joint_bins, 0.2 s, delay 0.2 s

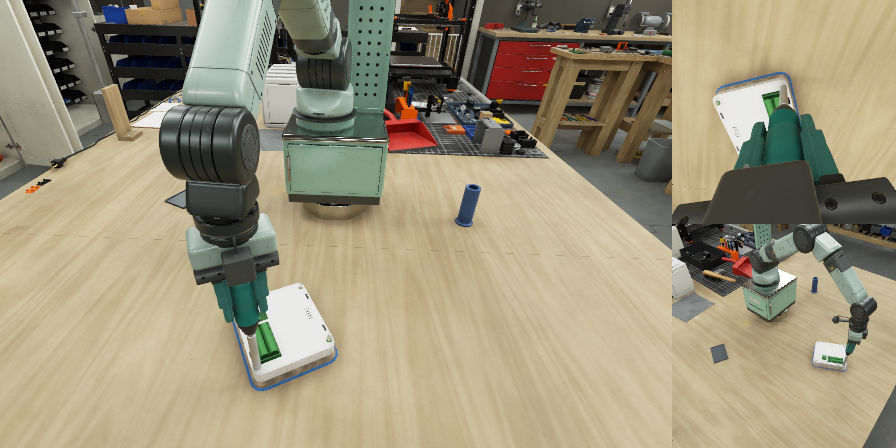R joints 9 50 3 80 -3 50 -30, 571 -102 181, -1 1 -100, 42 -91 -1, 34. Camera 887 24 534, -82 -2 -57, -4 100 2

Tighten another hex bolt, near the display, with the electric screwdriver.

126 119 128 132 128 134 130 0
